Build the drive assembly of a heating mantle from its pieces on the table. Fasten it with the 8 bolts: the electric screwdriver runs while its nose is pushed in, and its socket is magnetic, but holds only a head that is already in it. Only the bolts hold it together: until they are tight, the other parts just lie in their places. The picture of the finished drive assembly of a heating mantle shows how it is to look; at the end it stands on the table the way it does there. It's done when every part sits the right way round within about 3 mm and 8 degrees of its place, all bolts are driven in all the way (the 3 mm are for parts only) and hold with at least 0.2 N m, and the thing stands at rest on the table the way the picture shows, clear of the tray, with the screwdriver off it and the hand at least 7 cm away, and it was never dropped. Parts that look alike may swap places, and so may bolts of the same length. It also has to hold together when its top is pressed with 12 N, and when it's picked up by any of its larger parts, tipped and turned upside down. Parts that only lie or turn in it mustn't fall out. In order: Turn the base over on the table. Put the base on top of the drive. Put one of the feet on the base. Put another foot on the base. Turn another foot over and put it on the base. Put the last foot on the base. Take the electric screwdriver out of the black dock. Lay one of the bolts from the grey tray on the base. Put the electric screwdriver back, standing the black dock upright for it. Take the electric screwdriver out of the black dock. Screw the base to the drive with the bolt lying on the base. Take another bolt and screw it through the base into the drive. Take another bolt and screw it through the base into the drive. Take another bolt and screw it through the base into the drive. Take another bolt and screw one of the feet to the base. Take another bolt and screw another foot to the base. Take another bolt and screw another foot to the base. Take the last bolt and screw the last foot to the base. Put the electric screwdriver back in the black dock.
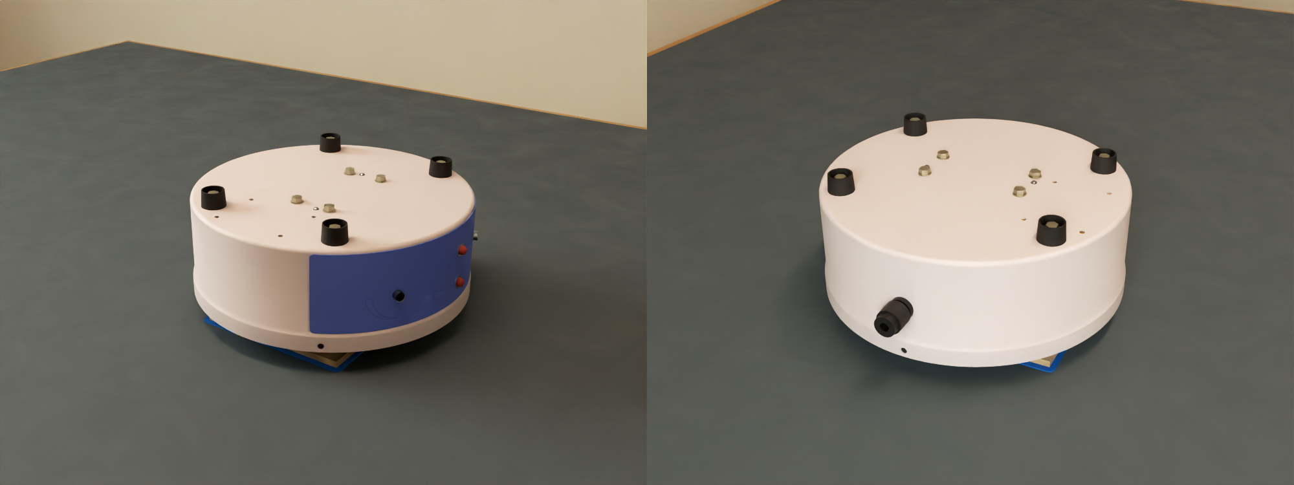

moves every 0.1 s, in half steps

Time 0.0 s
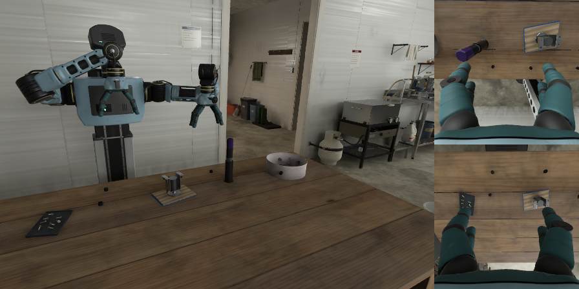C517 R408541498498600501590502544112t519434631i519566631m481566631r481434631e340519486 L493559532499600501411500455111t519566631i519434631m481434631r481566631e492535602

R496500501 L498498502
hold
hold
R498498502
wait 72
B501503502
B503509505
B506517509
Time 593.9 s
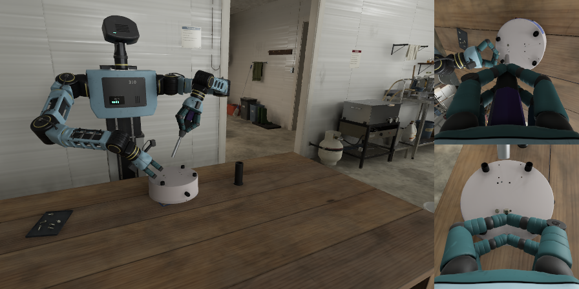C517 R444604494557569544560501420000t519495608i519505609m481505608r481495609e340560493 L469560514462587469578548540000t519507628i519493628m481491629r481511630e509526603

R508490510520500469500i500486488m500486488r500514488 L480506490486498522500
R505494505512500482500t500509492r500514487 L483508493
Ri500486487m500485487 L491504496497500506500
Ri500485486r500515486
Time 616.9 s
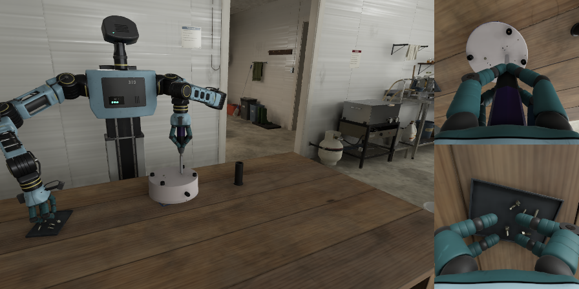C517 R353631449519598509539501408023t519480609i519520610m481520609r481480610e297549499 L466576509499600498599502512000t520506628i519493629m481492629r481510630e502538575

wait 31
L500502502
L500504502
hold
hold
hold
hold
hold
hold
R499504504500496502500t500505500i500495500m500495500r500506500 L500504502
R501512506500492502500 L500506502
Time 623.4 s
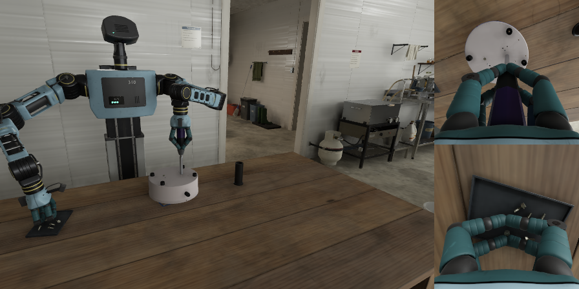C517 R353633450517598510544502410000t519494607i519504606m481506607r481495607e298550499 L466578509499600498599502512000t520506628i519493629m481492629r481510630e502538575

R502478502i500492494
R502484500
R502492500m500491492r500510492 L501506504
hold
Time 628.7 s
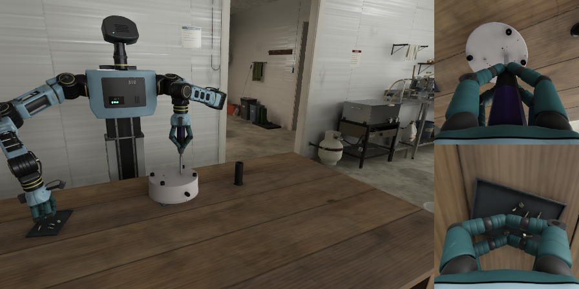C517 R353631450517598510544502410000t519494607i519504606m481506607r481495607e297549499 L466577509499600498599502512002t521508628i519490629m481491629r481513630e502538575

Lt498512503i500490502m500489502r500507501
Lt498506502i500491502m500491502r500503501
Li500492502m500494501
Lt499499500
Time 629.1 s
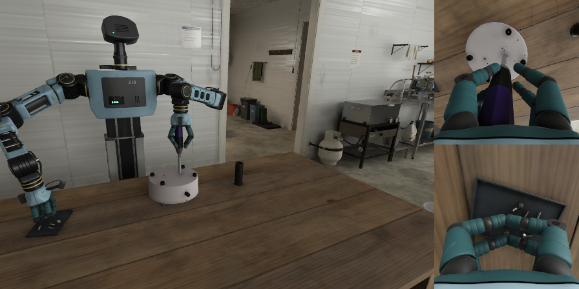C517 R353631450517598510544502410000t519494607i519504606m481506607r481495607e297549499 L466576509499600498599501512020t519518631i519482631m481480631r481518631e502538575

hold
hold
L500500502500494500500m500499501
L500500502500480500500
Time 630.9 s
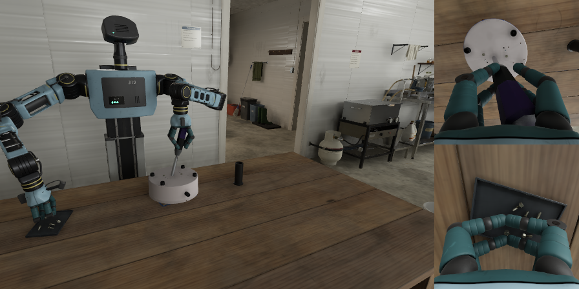C517 R353631450517598510544502410000t519494607i519504606m481506607r481495607e297549499 L466577509499600498595501532020t519518631i519482631m481483631r481517631e502538575

hold
Li500506498
hold
hold
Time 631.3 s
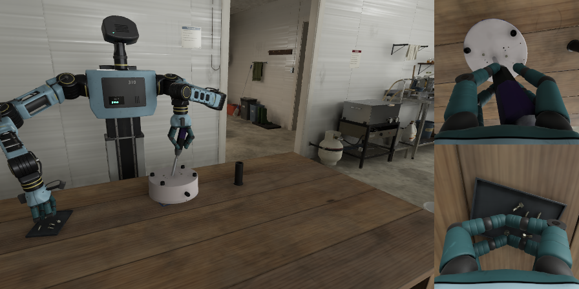C517 R353631450517598510544502410000t519494607i519504606m481506607r481495607e297549499 L466577509499600498595501532019t519518631i519482631m481483631r481517631e502538575

hold
hold
Lt500500499m500500501
Lm500499501
hold
hold
hold
hold
Lt500500501
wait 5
Li500506497m500498500
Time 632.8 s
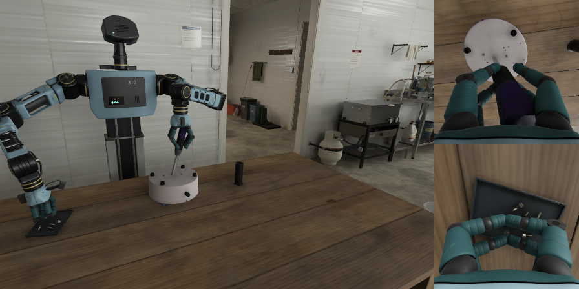C517 R353631450517598510544502410000t519494607i519504606m481506607r481495607e297549499 L466577509499600498595501532019t519518631i519482631m481483631r481517631e502538575

Lt500499500
hold
hold
Li500501500m500501500
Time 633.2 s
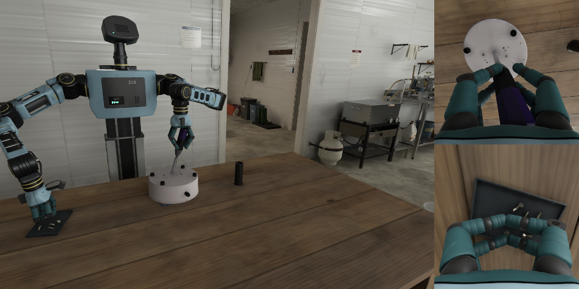C517 R353631450517598510544502410000t519494607i519504606m481506607r481495607e297549499 L466577509500600498595501532015t519517631i519486630m481480632r481517631e502538575

Lt500501500m500502500
Li500500501
Li500499500m500503499
hold
Li500498500m500504499
Li500497501
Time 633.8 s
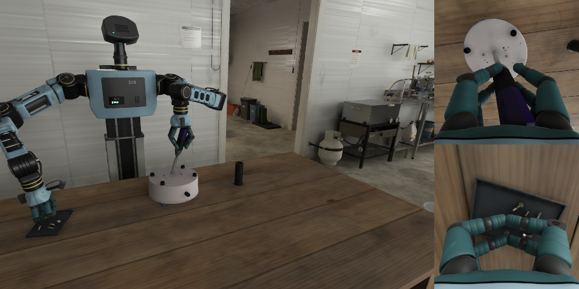C517 R353631450517598510544502410000t519494607i519504606m481506607r481495607e297549499 L466577509499600498595501532016t519518631i519486630m481480632r481517631e502538575

L500498502m500505499
Li500497501
Li500496501m500505498
Lm500505498
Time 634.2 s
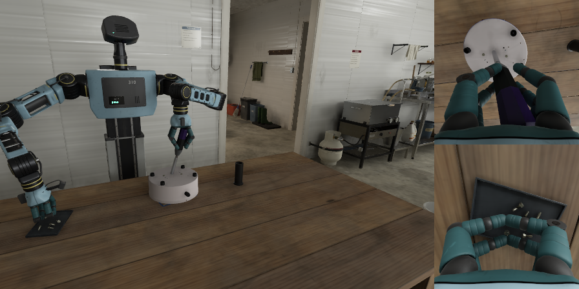C517 R353631450517598510544502410000t519494607i519504606m481506607r481495607e297549499 L466577509499600498595501532017t519518631i519485630m481481632r481517631e502538575

Li500495501m500506498
hold
Lm500506498
hold
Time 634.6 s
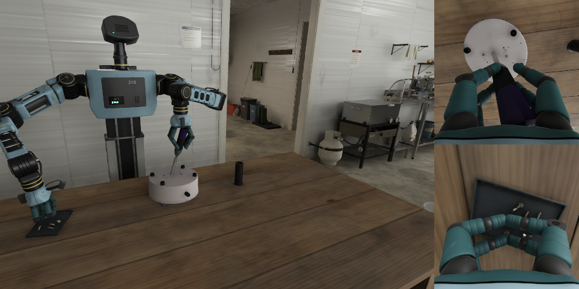C517 R353631450517598510544502410000t519494607i519504606m481506607r481495607e297549499 L466577509499600498595501532018t519518631i519483631m481481631r481517631e502538575

Li500496502
Lm500506498
hold
Li500497501
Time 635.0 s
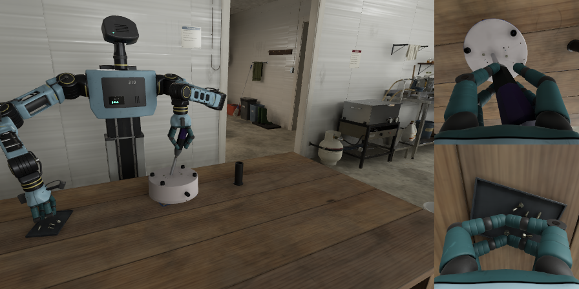C517 R353631450517598510544502410000t519494607i519504606m481506607r481495607e297549499 L466577509499600498595501532020t519518631i519482632m481482631r481518631e502538575

hold
hold
Lm500507497
Li500498500
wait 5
Li500499501
hold
Li500499500
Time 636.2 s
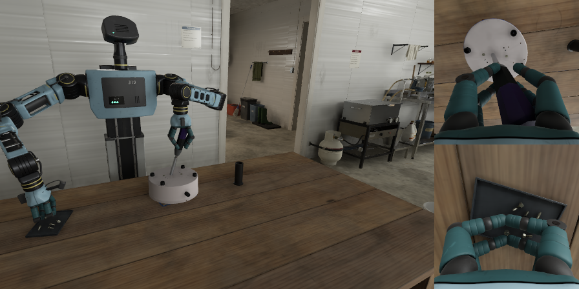C517 R353631450517598510544502410000t519494607i519504606m481506607r481495607e297549499 L466577509499600498595501532019t519518631i519482631m481482631r481518631e502538575

hold
Lm500507498
hold
hold
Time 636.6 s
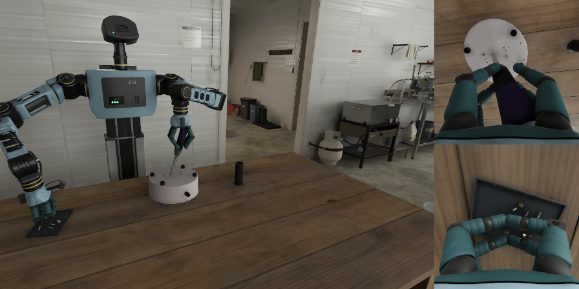C517 R353631450517598510544502410000t519494607i519504606m481506607r481495607e297549499 L466577509499600498595501532019t519518631i519482631m481482631r481518631e502538575

hold
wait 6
Li500499501
L498496502501500496500
L492496498503500493500
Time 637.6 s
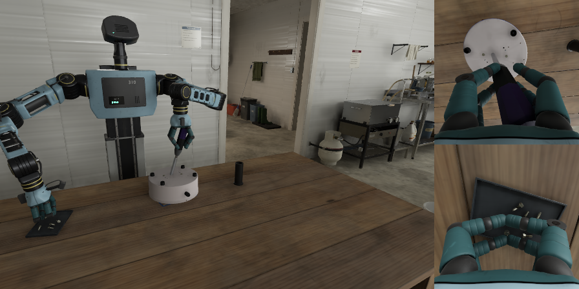C517 R353631450517598510544502410000t519494607i519504606m481506607r481495607e297549499 L466577509500600499595500532019t519518631i519482631m481482631r481518631e502538575

L485494491507500487500
L480494488509500483500i500499500e479484451
L476494487512500482500r500499500e476472446
L474496487512500480500m500506497e474466446
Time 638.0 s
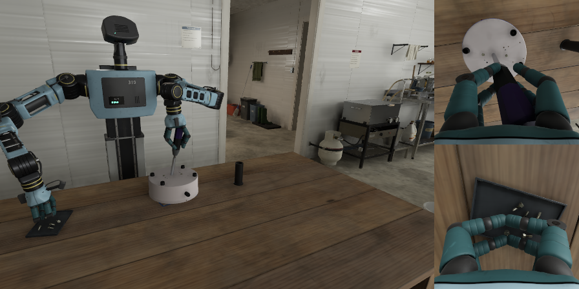C517 R353631450517598510544502410000t519494607i519504606m481506607r481495607e297549499 L463576507510599505594489532019t519518631i519483631m481483631r481518631e499536568

L474496487512500480500
L476496489510500482500e471474452
L483498493507500487500
L488498498m500505498e488478479
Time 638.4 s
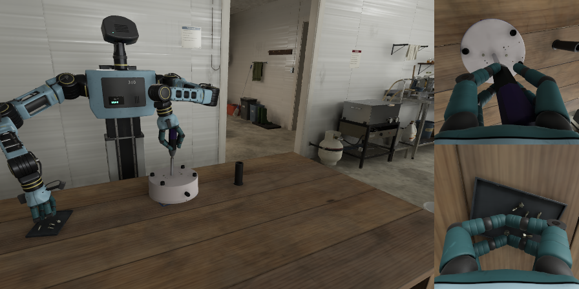C517 R353631450517598511544502410000t519494607i519504606m481506607r481495607e297549499 L459576505519598511593478531018t519518631i519483631m481483630r481517631e494531559

L494498501497500504500
L498500502494500511500m500504499e512486512
L500500502491500517500m500503499r500501500
L500502502488500518500m500502500
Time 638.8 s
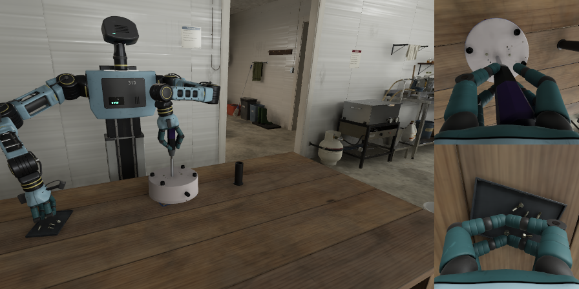C517 R353631450517598510544502410000t519494607i519504606m481506607r481495607e297549499 L458576504514599507594485532020t519518631i519482631m481486630r481517631e495529560

L498500502488500518500m500501500
L498500502488500518500m500499501
L497500504488500518500m500498501
L499500504489500514500m500497501
